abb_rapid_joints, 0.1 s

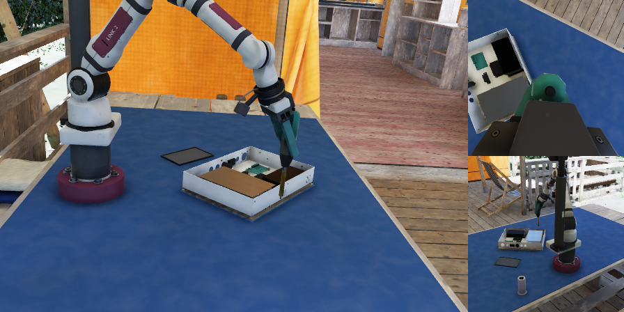R joints 22 30 94 15 47 -73, 493 -118 189, 40 15 -90, 36 -93 1, 34. Camera 283 -1167 557, 7 93 -35, 100 -5 8
MoveAbsJ [21.6,29.5,93.6,14.5,46.6,-72.6], vmax, fine, tool0;
g_MoveTo 34.0;

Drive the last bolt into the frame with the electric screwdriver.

MoveAbsJ [20.8,27.6,94.5,16.5,53.6,-88.0], vmax, fine, tool0;
g_MoveTo 0.3;
